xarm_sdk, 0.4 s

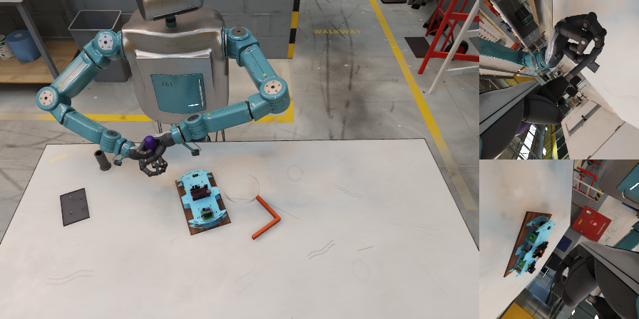R 467 -58 146, 83 49 -27, -53 85 -8, 0, tips 18 41 106, 19 54 107, 7 45 62. L 513 -91 278, 85 -51 -13, 53 84 13, 0, tips 36 -64 102, 19 -35 72, 5 -35 71. Base. Camera 1229 234 1148, -64 0 -77, 1 100 -1
right.set_servo_cartesian([466.8, -58.1, 146.2, -163.1, 73.9, -131.9])
right.set_gripper_position(0)
right.move_thumb(18.2, 41.0, 105.5)
right.move_index(19.0, 53.7, 107.0)
right.move_middle(6.9, 44.9, 62.3)
left.set_servo_cartesian([513.5, -91.2, 278.3, 136.2, 79.6, 104.5])
left.set_gripper_position(0)
left.move_thumb(36.0, -64.4, 102.4)
left.move_index(19.4, -35.4, 71.5)
left.move_middle(5.4, -35.0, 70.9)
base.move(0.0, 0.0, 0.0)

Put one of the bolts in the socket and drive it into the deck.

right.set_servo_cartesian([465.9, -58.2, 140.7, -163.1, 73.9, -131.8])
right.set_gripper_position(2)
right.move_thumb(19.5, 45.7, 102.6)
right.move_index(20.0, 49.6, 105.6)
right.move_middle(6.9, 45.0, 62.2)
left.set_servo_cartesian([513.3, -91.1, 278.8, 137.4, 79.2, 105.7])
left.move_thumb(33.6, -75.0, 95.6)
left.move_index(20.8, -46.3, 54.5)
left.move_middle(6.0, -42.2, 51.6)
